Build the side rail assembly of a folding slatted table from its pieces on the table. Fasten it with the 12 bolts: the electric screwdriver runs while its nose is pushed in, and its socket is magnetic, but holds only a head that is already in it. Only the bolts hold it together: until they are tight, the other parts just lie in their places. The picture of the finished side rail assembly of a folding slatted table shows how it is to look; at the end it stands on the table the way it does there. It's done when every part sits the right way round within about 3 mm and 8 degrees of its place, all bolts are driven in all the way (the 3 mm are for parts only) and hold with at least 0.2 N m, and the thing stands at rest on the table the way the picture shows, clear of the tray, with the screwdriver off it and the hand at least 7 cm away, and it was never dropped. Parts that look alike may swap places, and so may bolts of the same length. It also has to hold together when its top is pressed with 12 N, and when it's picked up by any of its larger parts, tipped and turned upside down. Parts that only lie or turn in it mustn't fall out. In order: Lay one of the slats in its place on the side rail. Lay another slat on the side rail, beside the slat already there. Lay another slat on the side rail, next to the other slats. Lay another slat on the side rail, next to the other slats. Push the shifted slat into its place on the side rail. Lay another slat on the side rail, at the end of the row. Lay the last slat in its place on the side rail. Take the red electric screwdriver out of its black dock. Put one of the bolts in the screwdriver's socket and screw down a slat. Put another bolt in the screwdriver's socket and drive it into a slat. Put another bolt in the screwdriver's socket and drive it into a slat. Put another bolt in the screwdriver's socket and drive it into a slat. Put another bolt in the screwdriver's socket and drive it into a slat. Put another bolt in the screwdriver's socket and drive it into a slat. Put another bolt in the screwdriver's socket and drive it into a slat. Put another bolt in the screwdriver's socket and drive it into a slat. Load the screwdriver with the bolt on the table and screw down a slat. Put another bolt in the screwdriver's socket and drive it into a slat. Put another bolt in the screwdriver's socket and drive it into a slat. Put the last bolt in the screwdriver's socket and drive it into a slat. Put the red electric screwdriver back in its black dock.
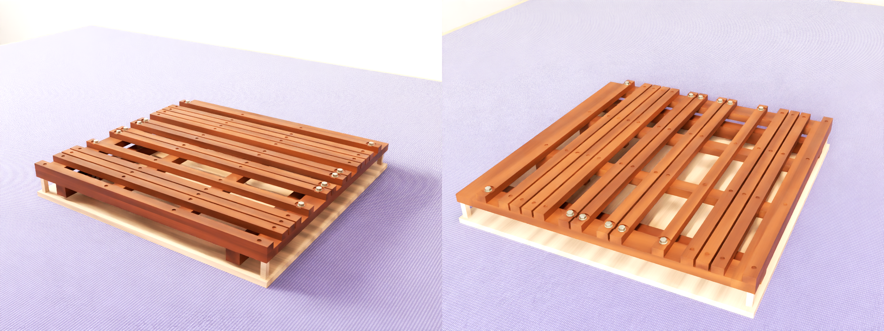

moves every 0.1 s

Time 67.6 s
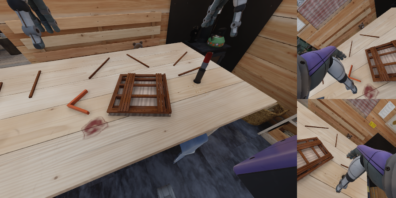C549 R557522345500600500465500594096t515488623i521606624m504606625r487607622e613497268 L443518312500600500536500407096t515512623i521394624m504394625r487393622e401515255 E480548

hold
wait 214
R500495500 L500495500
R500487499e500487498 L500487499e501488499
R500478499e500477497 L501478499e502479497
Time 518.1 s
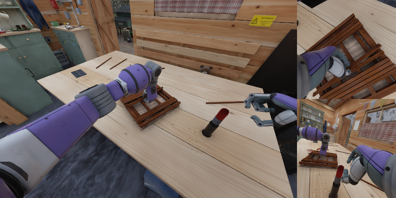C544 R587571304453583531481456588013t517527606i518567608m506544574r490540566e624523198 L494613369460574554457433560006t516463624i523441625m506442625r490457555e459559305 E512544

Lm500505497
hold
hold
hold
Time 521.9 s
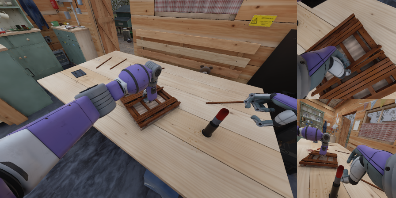C544 R587571304453583531481456588013t517527606i518567608m506544574r490540566e624523198 L494613369460574554457433560007t516463624i523441625m506442624r490457555e459559305 E512544

hold
Lm500505498
hold
hold
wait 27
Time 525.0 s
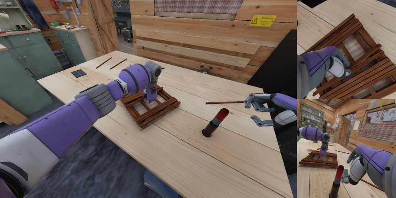C544 R587571304453583531481456588013t517527606i518567608m506544574r490540566e624523198 L494613369460574554457433560007t516463624i523441625m506442625r490457555e459559305 E512544

L500501500499502499500
L500501500497504499500
L500501500496505498500
L501501500497505498500
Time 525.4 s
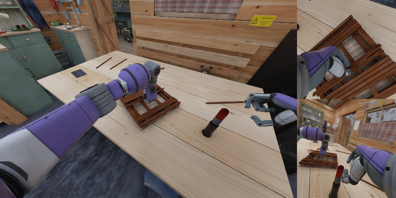C544 R587571304453583531481456588013t517527606i518567608m506544574r490540566e624523198 L494614369465577553459437566007t516463624i523441625m506442625r490457555e460558305 E512544

L500503500498503499500
L500504500
L501504500
L500503499
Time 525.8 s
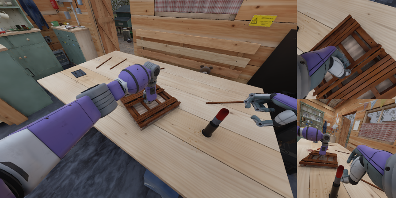C544 R587571304453583531481456588013t517527606i518567608m506544574r490540566e624523198 L495616369466578552460438567007t516463624i523441625m506442625r490457555e460558305 E512544

L500502499
L500502500
hold
L500501500
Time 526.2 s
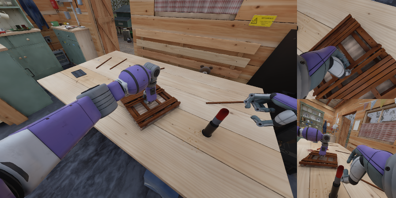C544 R587571304453583531481456588013t517527606i518567608m506544574r490540566e624523198 L495616369466578552460438567007t516463624i523441625m506442625r490457555e460559305 E512544

hold
hold
hold
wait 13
Lt501492498
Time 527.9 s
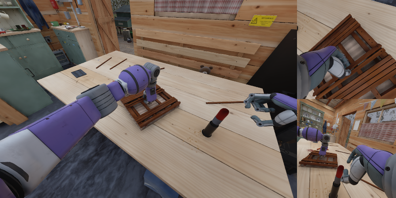C544 R587571304453583531481456588013t517527606i518567608m506544574r490540566e624523198 L495616369466578552460438567007t516463624i523441625m506442625r490457555e460559305 E512544

hold
hold
Lt501491497m500505497
hold
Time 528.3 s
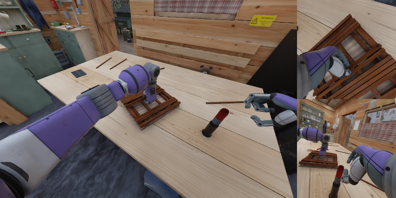C544 R587571304453583531481456588013t517527606i518567608m506544574r490540566e624523198 L495616369466578552460438567007t516464624i523441625m506442624r490457555e460559305 E512544

hold
Lm499504498
hold
hold
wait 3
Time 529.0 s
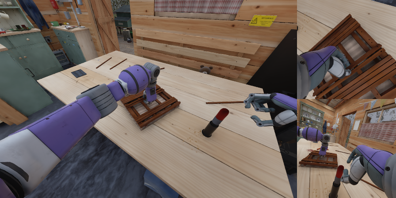C544 R587571304453583531481456588013t517527606i518567608m506544574r490540566e624523198 L495616369466578552460438567007t516463624i523441625m506442624r490457555e460559305 E512544

hold
hold
hold
hold
hold
hold
hold
hold
Lt500491497
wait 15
Lm500504499
hold
hold
Lm500504498
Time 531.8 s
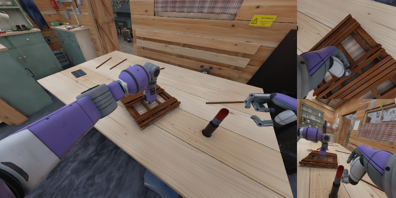C544 R587571304453583531481456588013t517527606i518567608m506544574r490540566e624523198 L495616369466578552460438567007t516463624i523441625m506442624r490457555e460559305 E512544

hold
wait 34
Lt500493498i500503499m500503499
Lt500498500i500501500m500501500
Lt500501500i500499500m500499500
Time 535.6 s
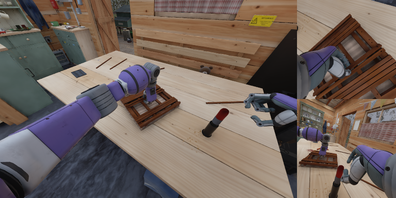C544 R587571304453583531481456588013t517527606i518567608m506544574r490540566e624523198 L495616369466578552460438567007t516464624i523441625m506442625r490457555e460559305 E512544

L500500500t500501500m500499500
Li500499500m500499500
L500499500i500499500m500499500
Lt500501500i500498500m500498500
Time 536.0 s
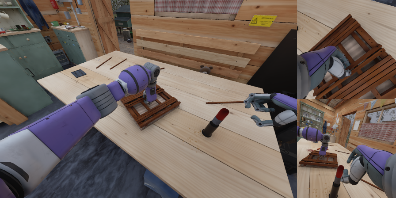C544 R587571304453583531481456588013t517527606i518567608m506544574r490540566e624523198 L495616369466578552460438567010t516465624i523440625m506441625r490457555e460559305 E512544

hold
hold
L500499500t500502500m500499500r500502504
L500498500r500502506
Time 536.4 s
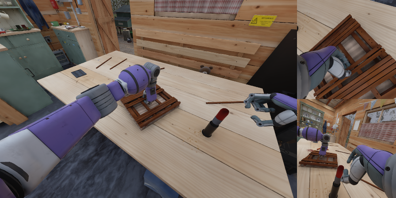C544 R587571304453583531481456588013t517527606i518567608m506544574r490540566e624523198 L495616369466578552460438567013t516467624i523438625m506439625r490458556e460559305 E512544

L500495499t499502500m500499500r500502507
L501491498t499503500i501498500m500498500r500501506
L501486498m500498501
L501482499t500503500i500497500m500497501r500500503
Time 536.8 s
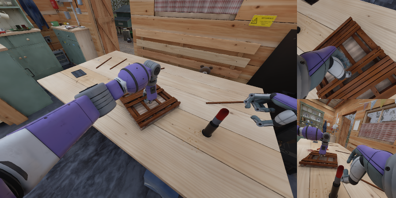C544 R587571304453583531481456588013t517527606i518567608m506544574r490540566e624523198 L495612368466578552460438567018t515470624i524437625m506437625r490460564e459558305 E512544

L501482499i500498500
L501485498
L501492498
hold
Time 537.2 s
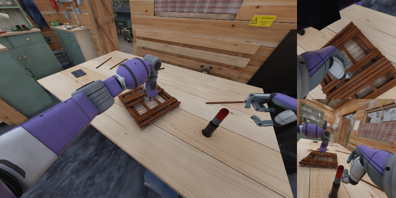C544 R587571304453583531481456588013t517527606i518567608m506544574r490540566e624523198 L495606367466578552460438567021t515471624i524435625m506435626r490460566e458556306 E512544

L500500500
hold
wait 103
L500497500
L500488500
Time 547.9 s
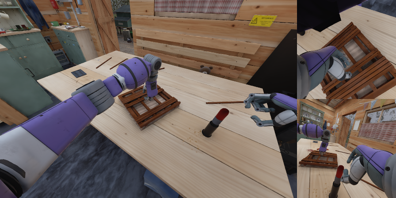C544 R587571304453583531481456588013t517527606i518567608m506544574r490540566e624523198 L495605367466578552460438567021t515471624i524435625m506435626r490460566e458556306 E512544

L499477498500498498500
L493469493500493490500
L485467488500487482500e454503498
L478474484499482476500
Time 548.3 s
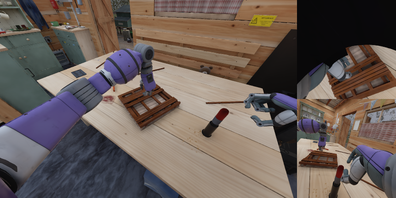C544 R587571304453583531481456588013t517527606i518567608m506544574r490540566e624523198 L492593364474583549441446560021t515471624i524435625m506435626r490460566e448555306 E512544

L474480481498478472500
L473485480496476471500
L474486481495475471500
L474486481493474472500
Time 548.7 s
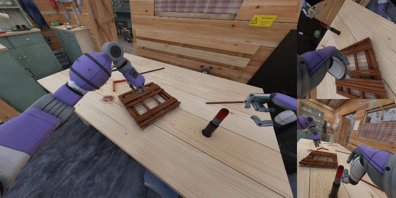C544 R587571304453583531481456588013t517527606i518567608m506544574r490540566e624523198 L482586355495592540408480534022t515471624i524435625m506435626r490460566e424564297 E512544

L474485481491474473500
L474486482490474474500
L473487482489474475500
L472487480486474475500
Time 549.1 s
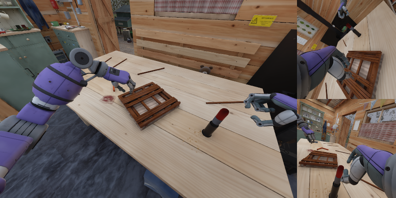C544 R587571304453583531481456588013t517527606i518567608m506544574r490540566e624523198 L472580346517594529402519497022t515471624i524435625m506435626r490460566e407571282 E512544

L472487481485474476500
L473487482483474477500
L473487482481474478500
L474487481480475479500
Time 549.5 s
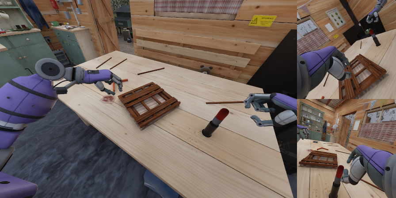C544 R587571304453583531481456588013t517527606i518567608m506544574r490540566e624523198 L461575338540590517421543455022t515471624i524435625m506435626r490460566e395573264 E512544

L475487482480477481500
L479489485482481484500
L486493489486487489500
L493497494493493495500
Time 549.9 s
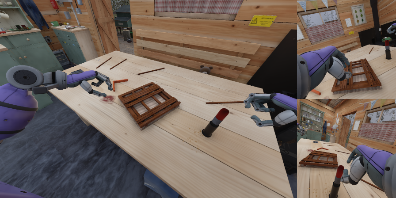C544 R587571304453583531481456588013t517527606i518567608m506544574r490540566e624523198 L454570332555583509445543428022t515471624i524435625m506435626r490460566e390574251 E512544

hold
L500501500499500500500
hold
hold
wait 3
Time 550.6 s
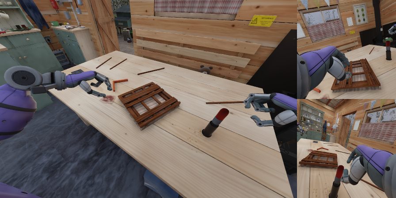C544 R587571304453583531481456588013t517527606i518567608m506544574r490540566e624523198 L454570332555583508446543427022t515471624i524435625m506435626r490460566e389574250 E512544

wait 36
E493499
E470497
E436494
E402490
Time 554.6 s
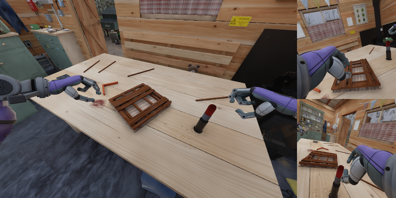C543 R578568313450583526473456586013t517527606i518567608m506544574r490540566e623520211 L442568328554583513453543423022t515471624i524435625m506435626r490460566e385572241 E504543

E378488
E368486
E375487
E397489
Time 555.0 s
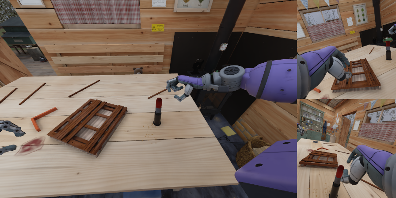C540 R526572340444583498433456560013t517527606i518567608m506544574r490540566e617524275 L402571285540583538498543410022t515471624i524435625m506435626r490460566e396575181 E473540

E434493
hold
hold
hold
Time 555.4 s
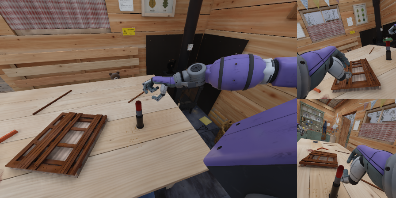C539 R498570343446583484421456543013t517527606i518567608m506544574r490540566e602522301 L390569261530583547519543412022t515471624i524435625m506435626r490460566e409573158 E464539

hold
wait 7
B504501500
B514503499
B530505499
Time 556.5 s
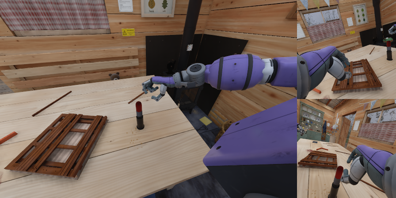C539 R497569344446582484421456543013t517527606i518567608m506544574r490540566e601522302 L388569261529583547520543412022t515471624i524435625m506435626r490460566e408573159 E463539

B544507498
B554509498
B557511498
B556511498
